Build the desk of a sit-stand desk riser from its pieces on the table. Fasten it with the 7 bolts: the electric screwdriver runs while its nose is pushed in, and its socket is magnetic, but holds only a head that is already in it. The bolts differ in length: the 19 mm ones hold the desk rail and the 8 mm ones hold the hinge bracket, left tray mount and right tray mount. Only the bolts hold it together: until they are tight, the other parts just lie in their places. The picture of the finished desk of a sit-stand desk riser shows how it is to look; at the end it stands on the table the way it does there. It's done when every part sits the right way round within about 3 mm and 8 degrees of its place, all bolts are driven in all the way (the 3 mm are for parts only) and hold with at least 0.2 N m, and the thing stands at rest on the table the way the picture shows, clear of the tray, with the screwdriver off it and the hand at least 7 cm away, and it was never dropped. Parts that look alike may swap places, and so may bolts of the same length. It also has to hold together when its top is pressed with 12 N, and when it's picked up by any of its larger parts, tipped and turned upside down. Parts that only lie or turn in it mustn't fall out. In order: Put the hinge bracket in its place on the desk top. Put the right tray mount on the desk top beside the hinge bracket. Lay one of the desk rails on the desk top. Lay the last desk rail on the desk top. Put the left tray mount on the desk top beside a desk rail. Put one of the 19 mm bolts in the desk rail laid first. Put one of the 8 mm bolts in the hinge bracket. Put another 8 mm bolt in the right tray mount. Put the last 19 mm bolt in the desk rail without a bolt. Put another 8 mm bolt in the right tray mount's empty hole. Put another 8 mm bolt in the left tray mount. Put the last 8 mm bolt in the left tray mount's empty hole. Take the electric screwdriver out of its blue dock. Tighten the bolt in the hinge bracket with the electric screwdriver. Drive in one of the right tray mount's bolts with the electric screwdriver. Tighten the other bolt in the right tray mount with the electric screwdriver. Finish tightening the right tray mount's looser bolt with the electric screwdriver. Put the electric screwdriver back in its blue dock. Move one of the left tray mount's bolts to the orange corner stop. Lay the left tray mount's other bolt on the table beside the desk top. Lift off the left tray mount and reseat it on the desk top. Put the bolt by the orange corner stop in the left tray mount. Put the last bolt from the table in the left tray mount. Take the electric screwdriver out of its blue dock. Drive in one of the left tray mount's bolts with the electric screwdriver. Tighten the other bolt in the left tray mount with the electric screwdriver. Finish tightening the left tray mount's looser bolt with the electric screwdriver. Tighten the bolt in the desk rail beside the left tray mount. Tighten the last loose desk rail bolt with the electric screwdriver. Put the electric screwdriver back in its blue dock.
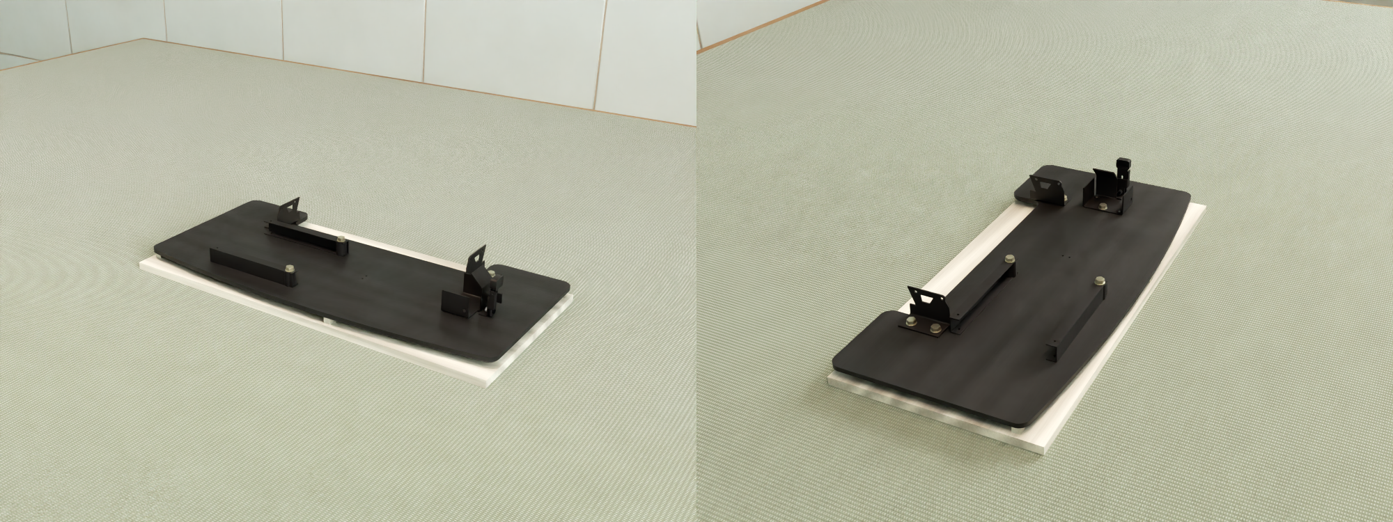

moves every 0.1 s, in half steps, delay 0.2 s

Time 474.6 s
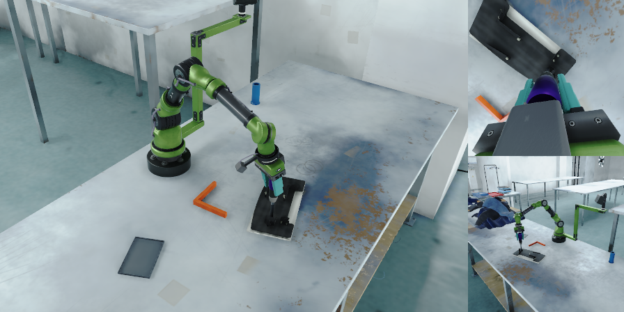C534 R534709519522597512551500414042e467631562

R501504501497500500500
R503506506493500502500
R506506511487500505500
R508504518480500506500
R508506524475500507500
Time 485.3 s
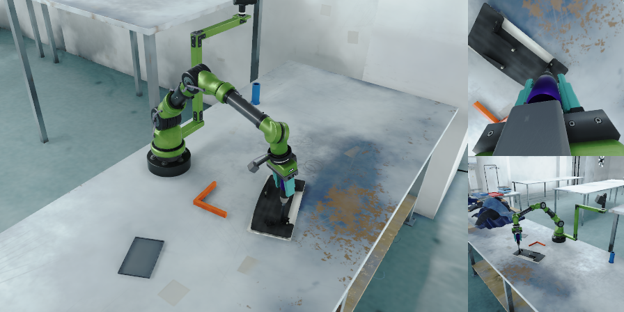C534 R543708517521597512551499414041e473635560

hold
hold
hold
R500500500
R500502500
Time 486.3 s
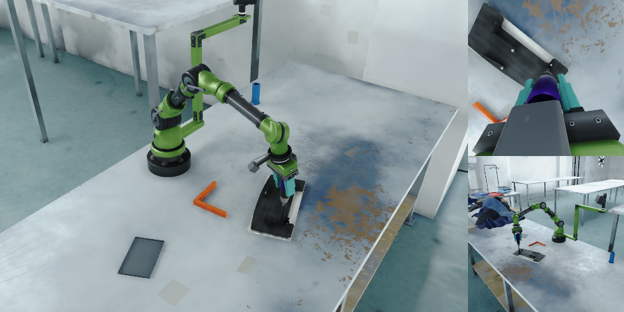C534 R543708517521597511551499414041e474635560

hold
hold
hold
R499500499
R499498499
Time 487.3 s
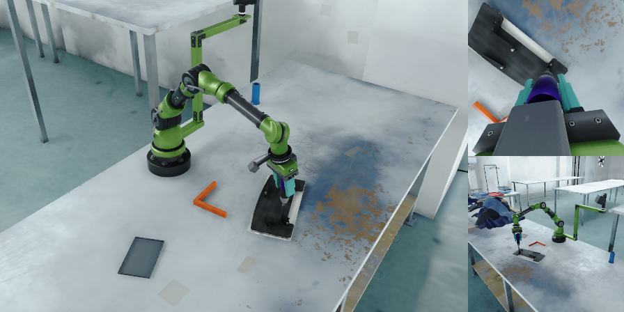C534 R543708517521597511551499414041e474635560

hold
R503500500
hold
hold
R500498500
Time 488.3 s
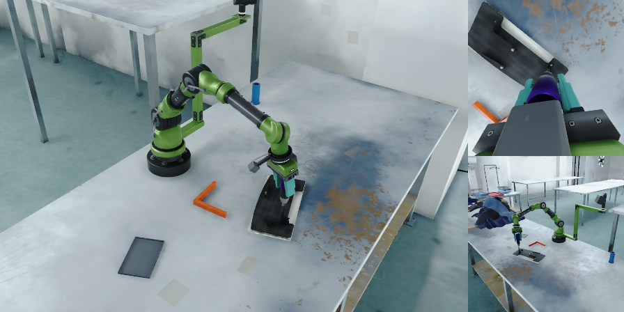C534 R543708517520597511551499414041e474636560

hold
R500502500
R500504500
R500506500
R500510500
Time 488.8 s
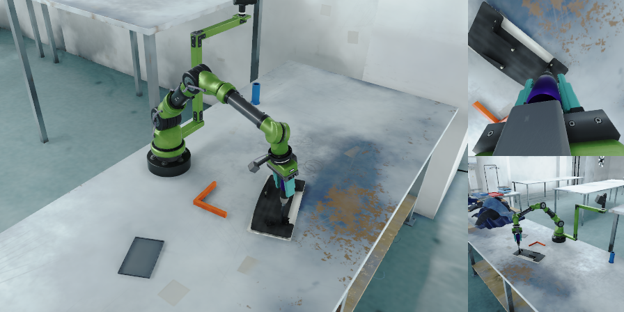C534 R543708517520597511551499414041e474636560

R500510500
hold
R500508500
hold
hold
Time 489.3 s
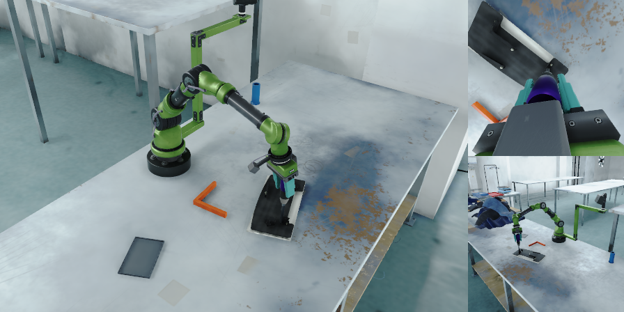C534 R543709517520597511551499414041e474636560

hold
hold
hold
hold
hold
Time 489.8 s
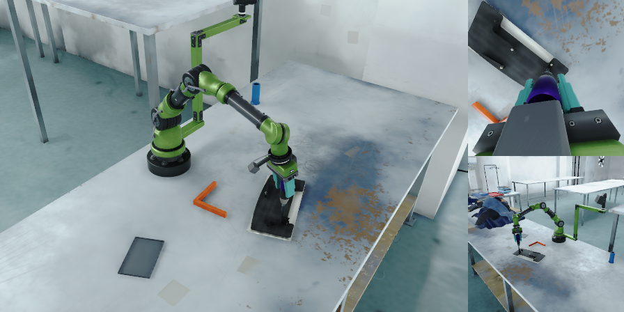C534 R543709517520597511551499414041e474636560

hold
hold
R500504500
R500500500
R501498499
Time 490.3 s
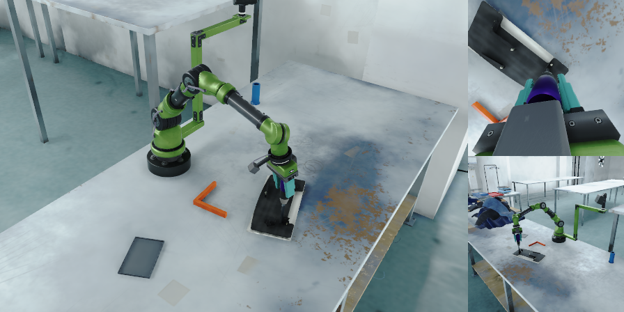C534 R543709517520597511551499414041e474636560

hold
R500500500
hold
hold
hold
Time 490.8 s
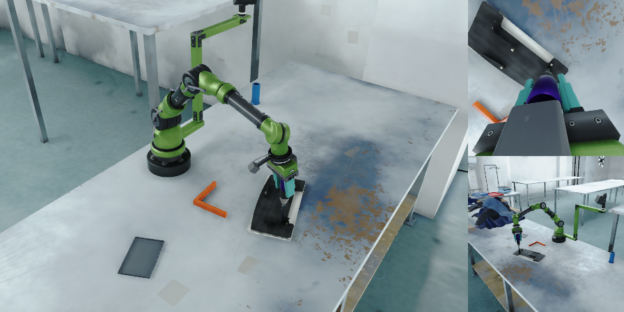C534 R543709517520597511551499414041e474636560

hold
hold
hold
hold
hold
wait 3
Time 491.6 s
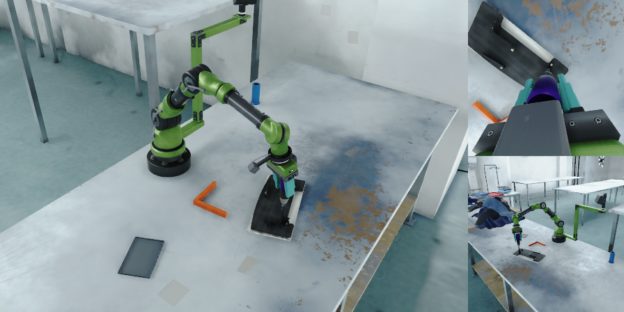C534 R543709517520597511551499414041e474636560

hold
hold
hold
hold
hold
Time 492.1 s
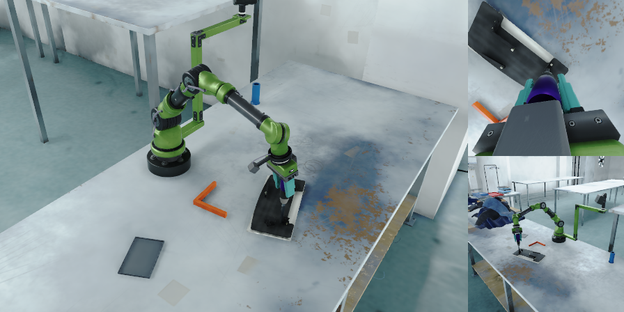C534 R543709517520597511551499414041e474636560

hold
hold
hold
hold
hold
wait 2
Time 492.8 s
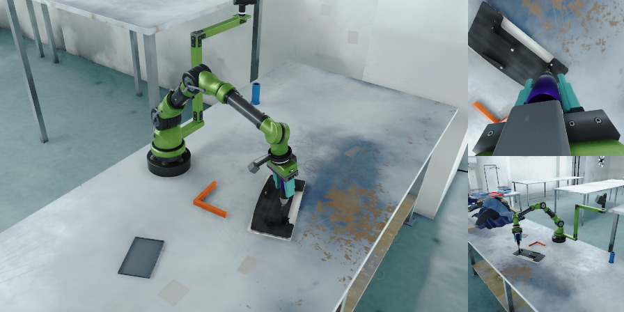C534 R543709517520597511551499414041e474636560

hold
hold
hold
hold
hold
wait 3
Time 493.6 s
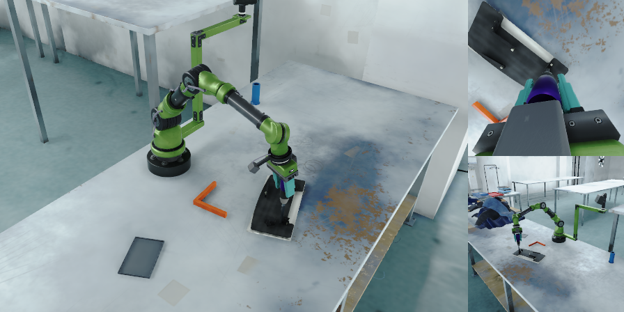C534 R543709517520597511551499414041e474636560

hold
hold
hold
hold
hold
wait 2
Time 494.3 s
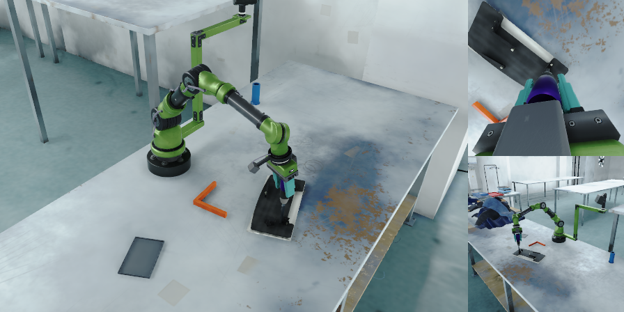C534 R543709517520597511551499414041e474636560

hold
hold
hold
hold
hold
hold
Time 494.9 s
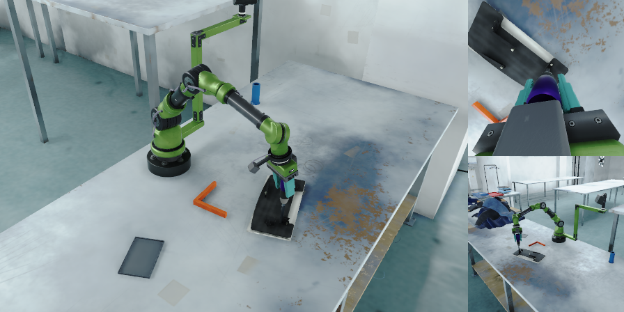C534 R543709517520597511551499414041e474636560

hold
hold
hold
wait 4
R501502499
R497502494504500496500
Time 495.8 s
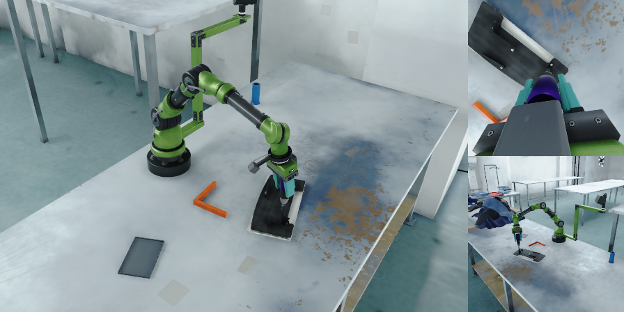C534 R543709517520597511551499414041e474636560

R493504490507500490500
R485504486511500485500
R482504481515500481500
R479506478519500479500
R479506478518500481500
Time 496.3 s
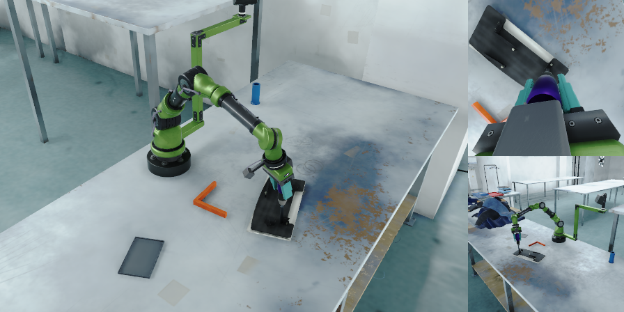C534 R540709514528594518551502414041e471636558

R478508480516500480500
R479510481516502480500
R482510481515502484500
R487510485512500487500
R491504489507500490500
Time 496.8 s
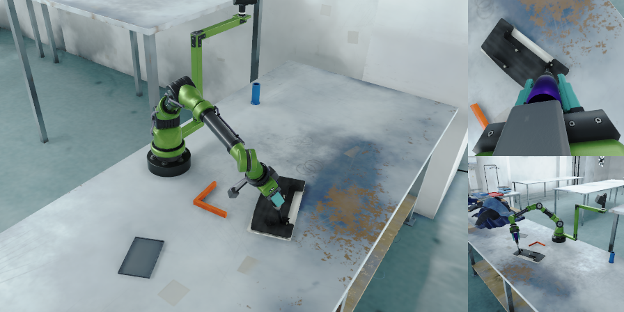C534 R534710509545583534552507415041e462640548

R496494496
R503484500497500500500
R509474502496500504500
R520470511489500512500
R533468520480500522500
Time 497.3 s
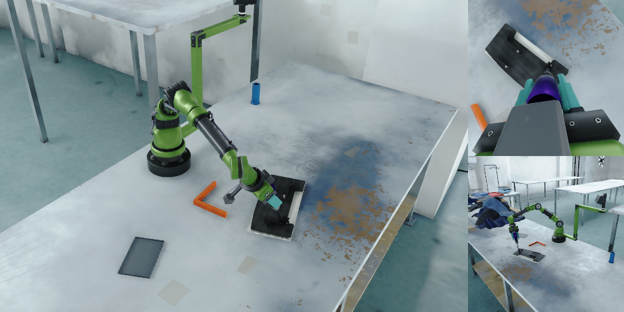C534 R533709507549579537552508415041e460643545

R541470524476500526500
R541474524477500525500
R536478523478500524500
R535482521480500522500
R527486514485500516500
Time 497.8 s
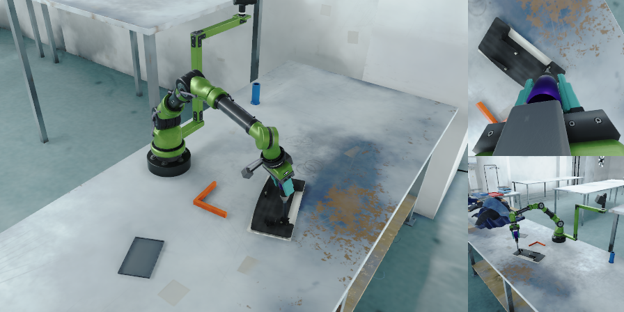C534 R542702513530593520551502414041e469638555

R516490506493500507500
R507494501
hold
hold
hold
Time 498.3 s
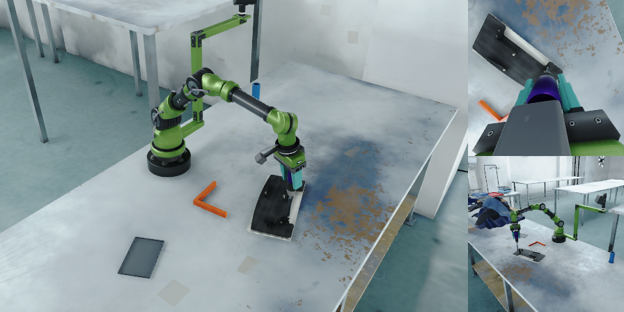C534 R547699515520597512551500414041e477638559

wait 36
R500502500
R500508500
R499518501
R499532501
R500532500
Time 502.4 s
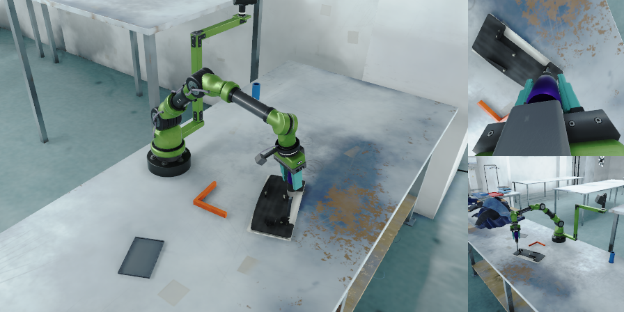C534 R547700515521597512551500414041e477638559

R500520500
R499508499
R499504499
R500502500
hold
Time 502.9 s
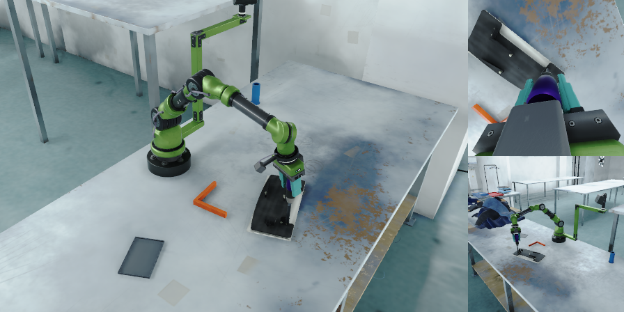C534 R547707515521597512551500414041e477639558

R500500500
R499500499
R497500500
R499500501
R500502500
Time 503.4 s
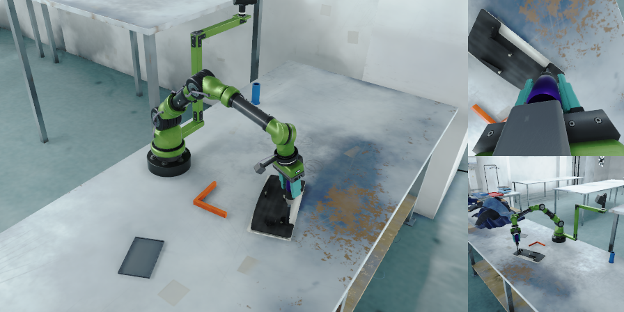C534 R547708515521597512551500414041e477639558

hold
hold
hold
hold
hold
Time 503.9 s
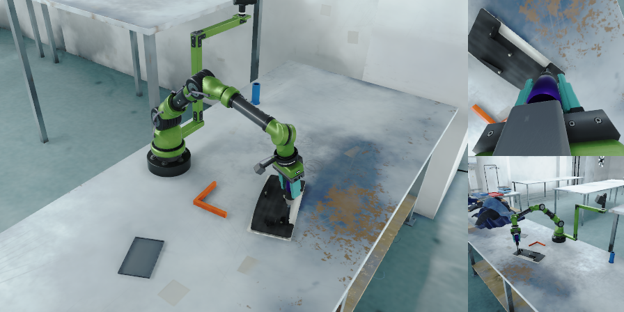C534 R547708515521597512551500414041e477639558

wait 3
R500502500
R500504500
R500508500
R500510500
R500510500
hold
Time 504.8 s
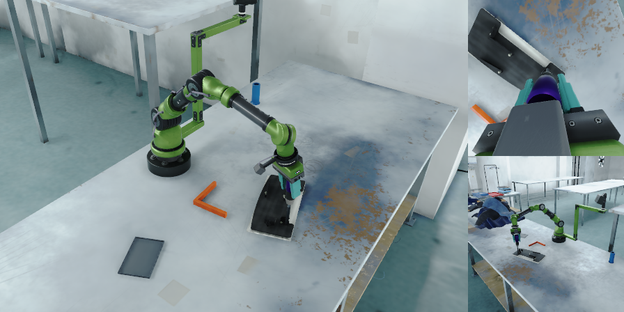C534 R547708515521597512551500414041e477639558

hold
hold
R500508500
hold
hold
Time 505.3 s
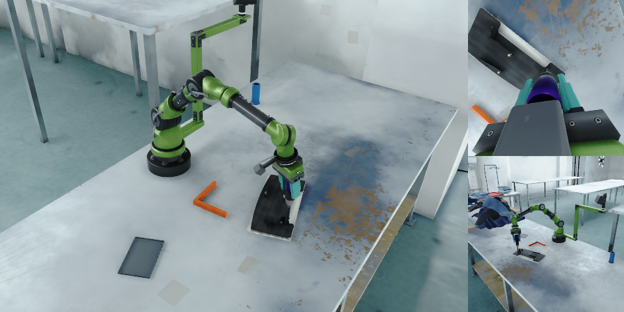C534 R547709515521597512551500414041e477639558

R500508500
hold
hold
hold
hold
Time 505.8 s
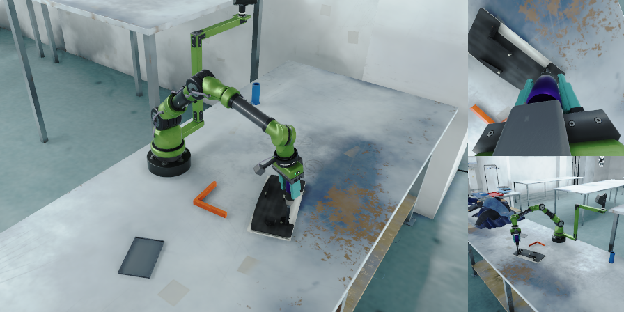C534 R547709515521597512551500414041e477639558

R500502500
R500498500
hold
R500500500
hold
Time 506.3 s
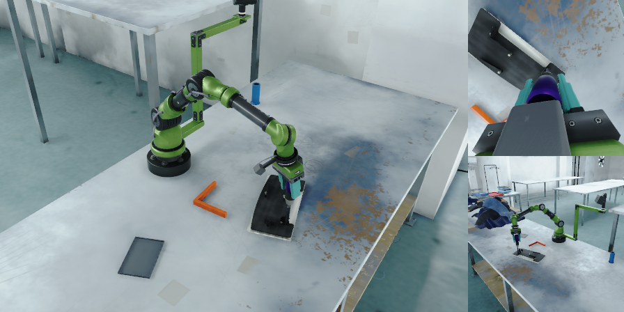C534 R547709515521597512551500414041e477639558

hold
hold
hold
hold
hold
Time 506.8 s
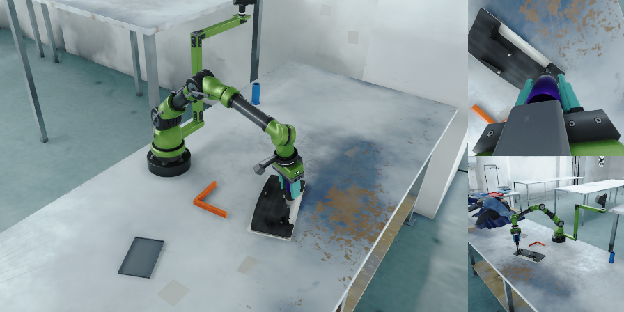C534 R547709515521597512551500414041e477639558

hold
hold
hold
hold
hold
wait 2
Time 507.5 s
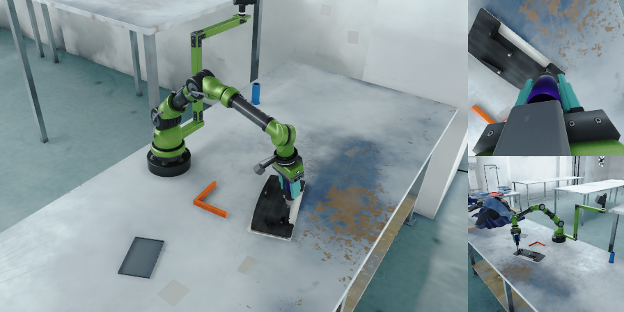C534 R547709515521597512551500414041e477639558

hold
hold
hold
hold
hold
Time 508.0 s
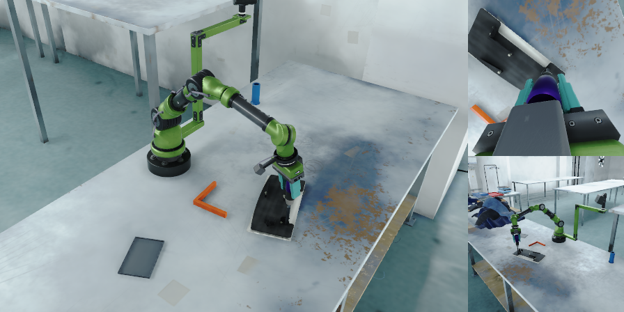C534 R547709515521597512551500414041e477639558

hold
R500502500
R500506500
R500508500
R500510500
R500510500
R500510500
